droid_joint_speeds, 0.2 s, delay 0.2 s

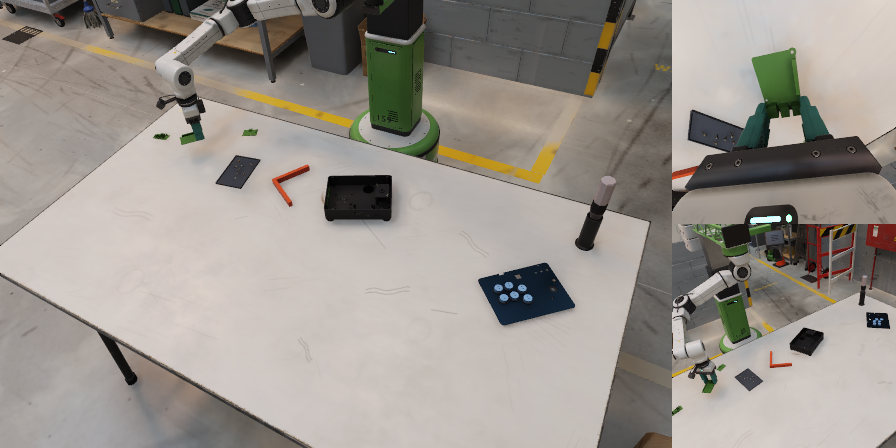R joints 97 75 -100 81 -103 78 28, 639 -405 841, 0 0 -100, -67 -75 0, 43. Torso joints 446. Base. Camera 1633 824 1897, -56 -40 -73, -49 86 -9

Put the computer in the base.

[0.00, 0.00, 0.00, 0.01, 0.00, 0.00, 0.01, 0.64, 0.000, 0.000, 0.023, 0.00]
